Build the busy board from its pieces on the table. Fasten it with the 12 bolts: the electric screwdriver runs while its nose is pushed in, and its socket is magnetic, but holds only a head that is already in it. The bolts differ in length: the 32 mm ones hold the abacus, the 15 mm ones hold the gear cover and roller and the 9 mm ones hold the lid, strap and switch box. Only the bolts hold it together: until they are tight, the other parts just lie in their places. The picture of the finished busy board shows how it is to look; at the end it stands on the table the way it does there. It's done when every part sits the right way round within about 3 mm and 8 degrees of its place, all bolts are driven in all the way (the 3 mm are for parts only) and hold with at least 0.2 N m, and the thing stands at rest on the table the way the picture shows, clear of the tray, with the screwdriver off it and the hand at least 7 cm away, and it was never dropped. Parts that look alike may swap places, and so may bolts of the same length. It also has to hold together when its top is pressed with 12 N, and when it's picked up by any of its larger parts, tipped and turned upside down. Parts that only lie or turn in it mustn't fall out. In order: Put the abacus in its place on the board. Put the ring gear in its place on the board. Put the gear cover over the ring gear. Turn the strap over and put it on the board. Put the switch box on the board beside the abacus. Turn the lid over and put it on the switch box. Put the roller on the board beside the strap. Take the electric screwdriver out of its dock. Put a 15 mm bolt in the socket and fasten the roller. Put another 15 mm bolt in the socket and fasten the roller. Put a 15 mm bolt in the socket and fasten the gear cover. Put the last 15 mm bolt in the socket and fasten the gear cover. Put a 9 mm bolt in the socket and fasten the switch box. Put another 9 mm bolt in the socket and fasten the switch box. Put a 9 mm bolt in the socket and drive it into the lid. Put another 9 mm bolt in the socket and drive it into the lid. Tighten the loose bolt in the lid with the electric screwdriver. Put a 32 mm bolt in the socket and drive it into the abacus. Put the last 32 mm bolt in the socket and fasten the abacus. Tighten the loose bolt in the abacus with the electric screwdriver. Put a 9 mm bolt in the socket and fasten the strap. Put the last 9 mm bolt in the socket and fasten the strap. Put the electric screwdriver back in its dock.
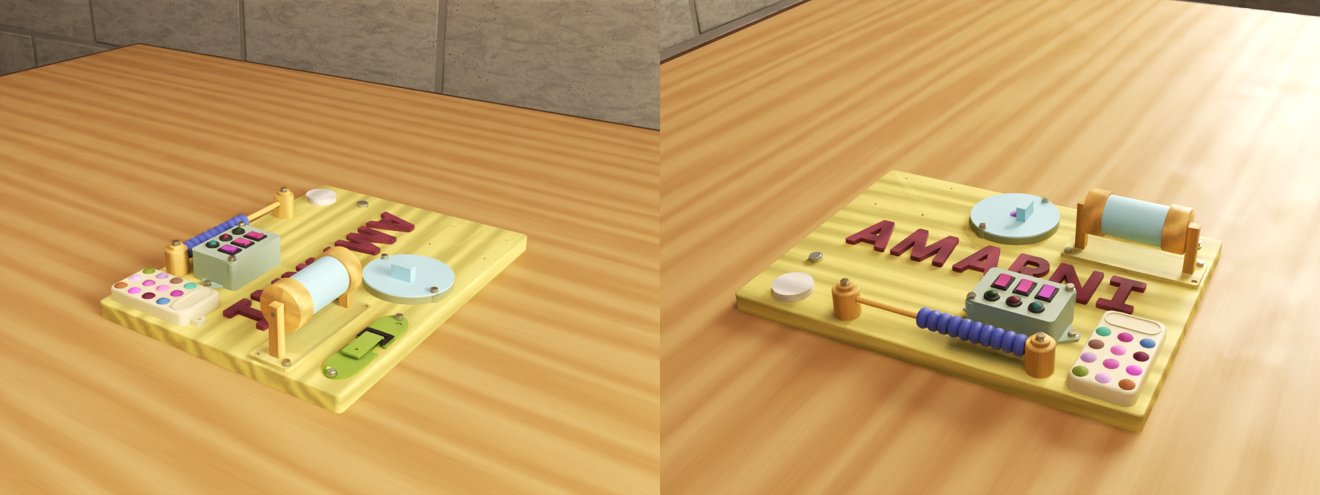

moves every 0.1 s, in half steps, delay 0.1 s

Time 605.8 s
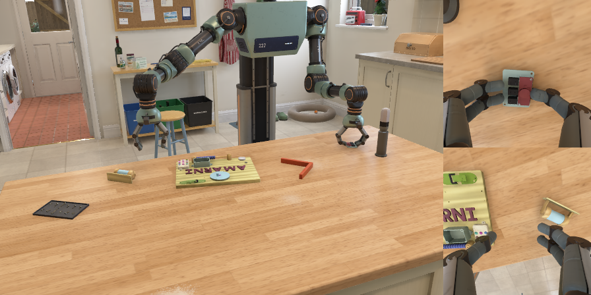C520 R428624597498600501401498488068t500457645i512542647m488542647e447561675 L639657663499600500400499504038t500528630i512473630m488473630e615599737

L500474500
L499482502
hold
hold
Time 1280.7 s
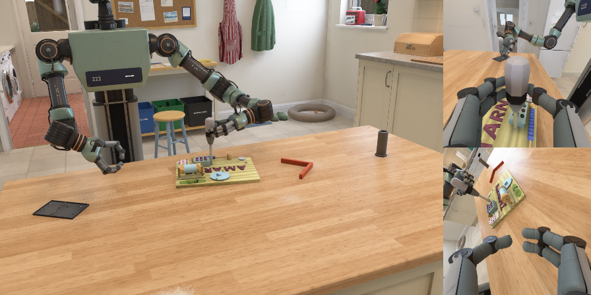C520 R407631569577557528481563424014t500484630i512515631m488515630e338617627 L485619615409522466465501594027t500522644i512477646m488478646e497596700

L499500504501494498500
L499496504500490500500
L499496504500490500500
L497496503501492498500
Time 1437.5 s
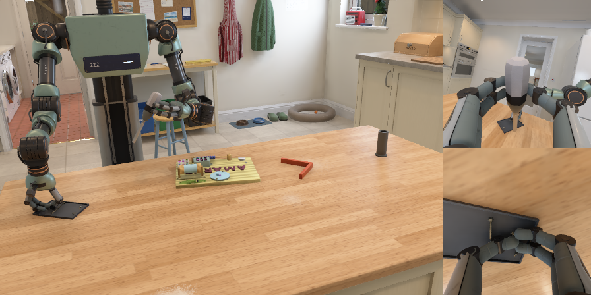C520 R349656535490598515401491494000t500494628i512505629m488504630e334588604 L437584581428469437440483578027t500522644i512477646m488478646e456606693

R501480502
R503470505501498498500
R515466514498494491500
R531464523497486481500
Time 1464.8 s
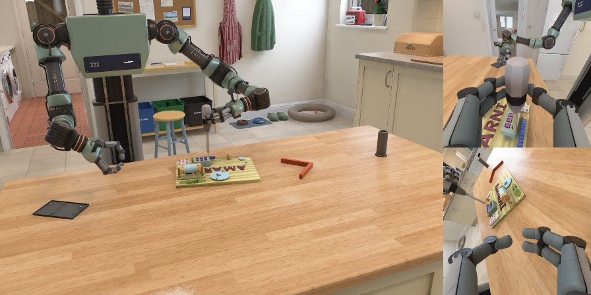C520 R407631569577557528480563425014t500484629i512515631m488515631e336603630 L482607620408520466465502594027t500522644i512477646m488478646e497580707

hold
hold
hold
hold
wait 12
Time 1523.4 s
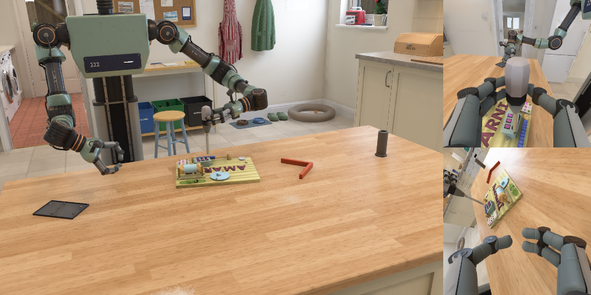C520 R405632568576560525475563426014t500484629i512515631m488515631e336603630 L482607619411520459458502591027t500522644i512477646m488478646e497578711

R431520479508536533500i500499500 L480420489498498506500
R422520475509542537500 L458440470496492515500
R418522474511544538500 L437466450496488524500
R420522473511544538500 L427480439495488526500
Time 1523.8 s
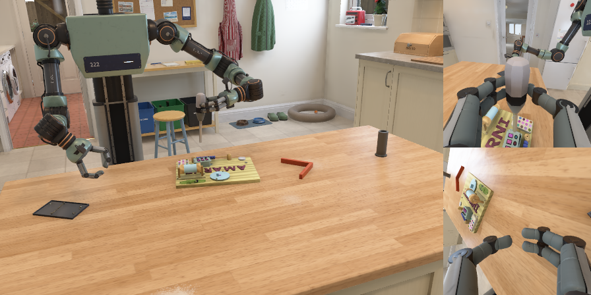C520 R390637563564577509440556442014t500484629i512514631m488515631e329605633 L475594614411513455455500589027t500522644i512477646m488478646e501573713

R423522471511544538500m500499499 L426482437493486527500
R423520469510544540500m500499500 L424482436493486527500
R422518467510546540500t500501500 L422482436495486528500
R424518467510546540500 L423480438495486528500
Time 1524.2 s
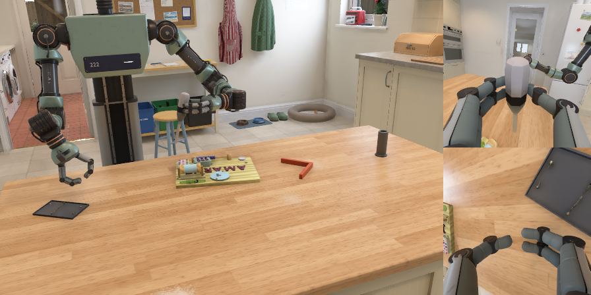C520 R372642557540592498412538472013t500484629i512514631m488514631e324605632 L459590600416493447447493585027t500522644i512477646m488478646e488589707

R426522468510542540500 L426480443493486525500
R429522471511542538500 L426482445494488523500
R436520475510538534500 L431486447496488524500
R449514480505530526500 L447488457497490518500
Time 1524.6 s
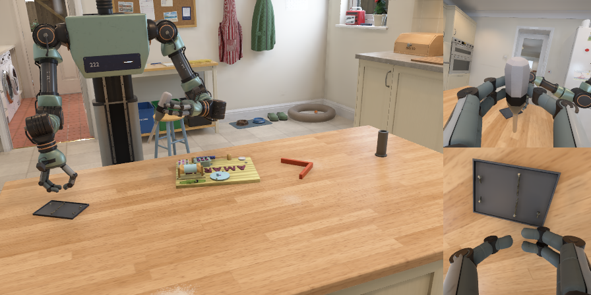C520 R356647550512599498401512505012t500485629i512514631m488514631e325603627 L444586586424475440441486580027t500522644i512477646m488478646e468602698

R464508488503520519500 L462490471497494512500
R482502497501510511500 L481494487
hold
R501498502 L501498504500500500500
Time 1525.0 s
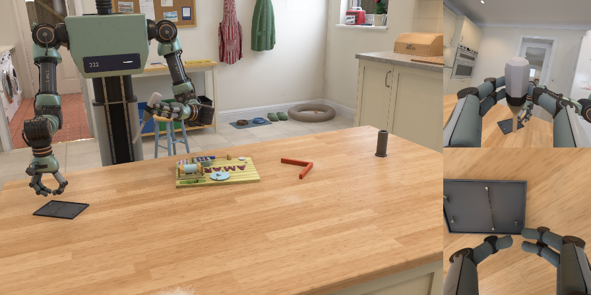C520 R349648547500600500402500518012t500485629i512514631m488514631e326602623 L437584580429468437440483578027t500522644i512477646m488478646e456606692

hold
hold
hold
hold
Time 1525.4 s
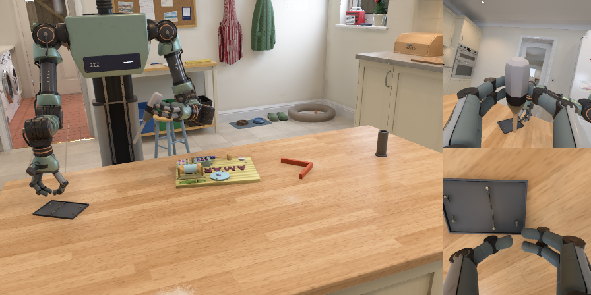C520 R350649547500600499402500518012t500485629i512514631m488514631e326602623 L437584580429468437440482578027t500522644i512477646m488478646e456606692

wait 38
R500502500500502500500m500499500
R499518496502504501500t500503499i500497499m500497499
R500528494502506501500t500506497i500494497m500494497
R501526498t500509495i500492496m500492496
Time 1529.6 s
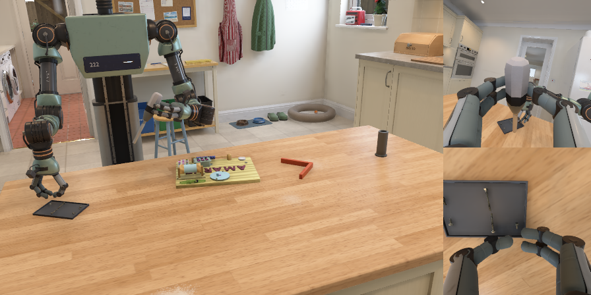C520 R350651547499600500402499520009t500486629i512513630m488512631e327601623 L437584580429468437440482578027t500522644i512477646m488478646e456606692

R500518500498502499500
R499508502t500497503i500502502m500503502
hold
R503498503
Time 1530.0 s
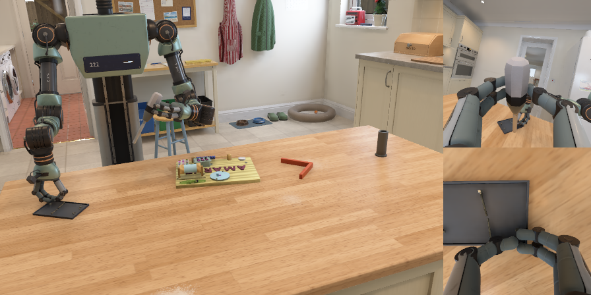C520 R350655546500600500402500521000t500491627i512508629m488508629e327601623 L437584580429468437440482578027t500522644i512477646m488478646e456606692

R506500502
R508500500
R508498500
R508496500
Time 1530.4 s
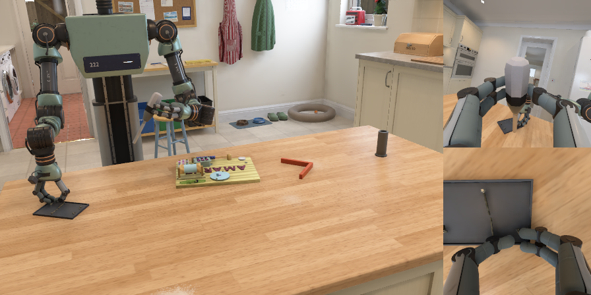C520 R351655546500600500402500521007t500488629i512511630m488511630e328601622 L437585580429468437440482578027t500522644i512477646m488478646e456606692

R506496500
R504496499
R502494501
R498486501503496503500
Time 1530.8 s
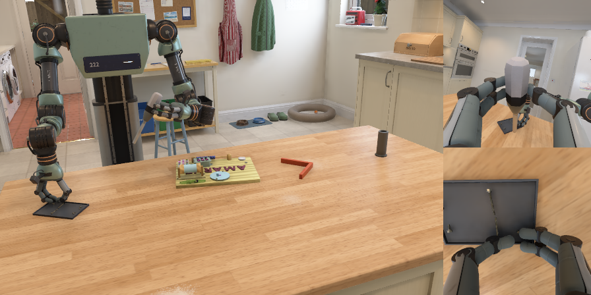C520 R353655546500600500402500521007t500488629i512511630m488511630e329601622 L437585580429468437440482578027t500522644i512477646m488478646e456606692

R493478502507488504500t500499500i500502500m500501500
R493478504513480506500
R493482504517474507500t500498500m500502500
R495482503519472507500
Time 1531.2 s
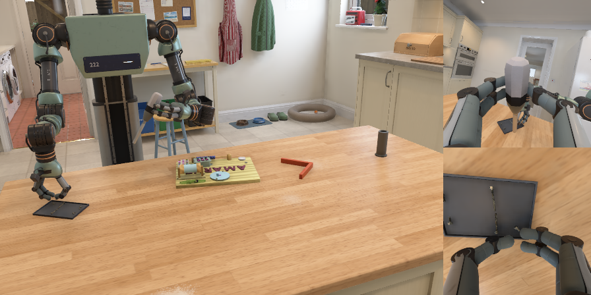C520 R352651546496600507401495510009t500487629i512513630m488512630e330599619 L437584580429468437440482578027t500522644i512477646m488478646e456606692

R495486503515478506500
R497492503509488505500
hold
hold
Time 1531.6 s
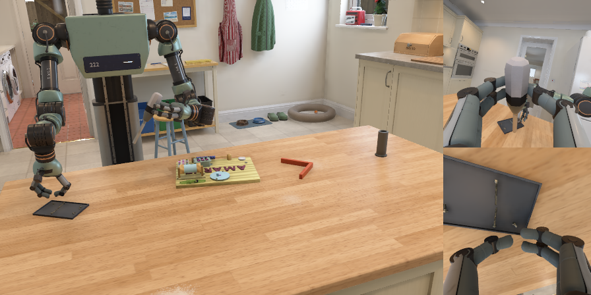C520 R351649546490598515401491496011t500486629i512513630m488513631e333596614 L437585580429468437440482578027t500522644i512477646m488478646e456606692

hold
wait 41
R499500502498496499500t500501500
R500512500498488499500t500503499i500498499m500498499
R500522500498484499500t500505498i500497499m500496499
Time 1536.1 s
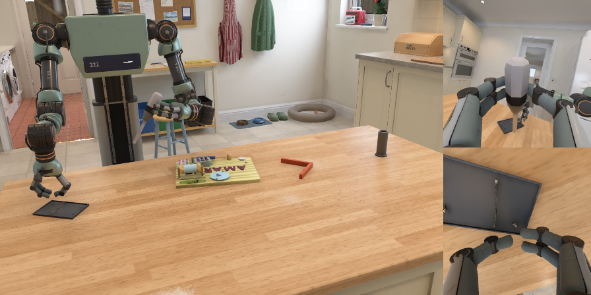C520 R351649546490598515401491495011t500486629i512513630m488514631e333596614 L437585580429468437440482578027t500522644i512477646m488478646e456606692

R498522499501490498500t500506497i500496498m500495498
R498518501501496498500t500499501i500500501m500500501
Rm500501501
hold
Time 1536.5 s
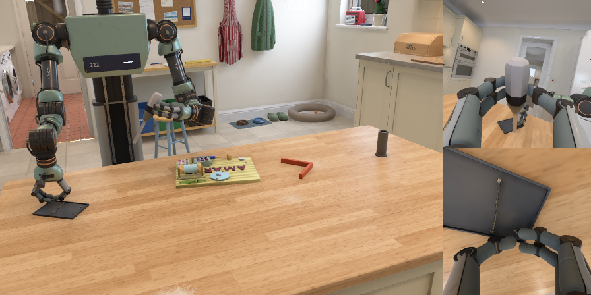C520 R351654545490599514401492488002t500491627i512510629m488510629e333596614 L437585580429468437440482578027t500522644i512477646m488478646e456606692

hold
R499498502
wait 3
R499498502
R499500502
R501504502
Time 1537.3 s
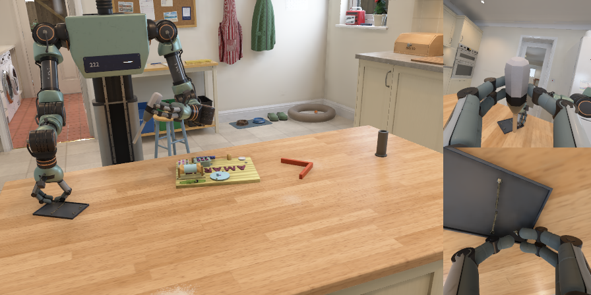C520 R351654546490599514401492488007t500487629i512511631m488511630e333596614 L437585580429468437440482578027t500522644i512477646m488478646e456606692

R501504502
R499504502
R498504501
R499498502
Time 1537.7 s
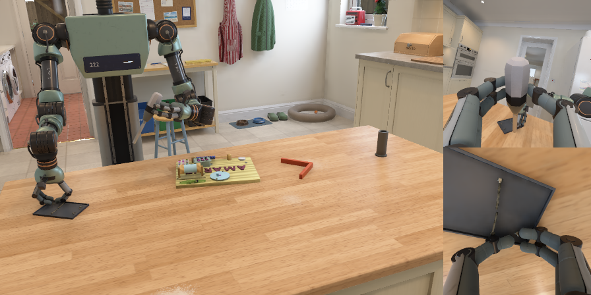C520 R351656546490599514401492488007t500487629i512511631m488511630e334596614 L437585580429468437440482578027t500522644i512477646m488478646e456606692

hold
hold
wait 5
Rt500504500i500497500m500497500
R499500502t500505500i500495500m500495500
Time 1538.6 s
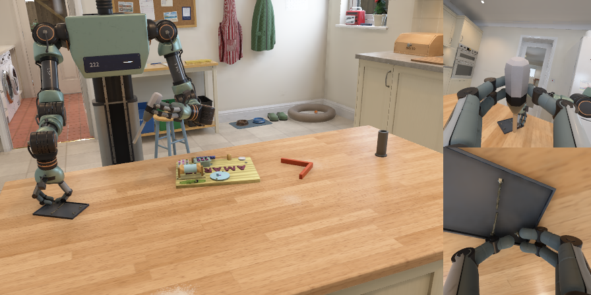C520 R351656546490599514401492488007t500487629i512511631m488511630e334596614 L437584580429468437440482578027t500522644i512477646m488478646e456606692

R499504502t500505500i500495500
Rt500504500i500495500m500495500
Rt500499500i500499500m500500499
Rt500500499i500499499m500499499
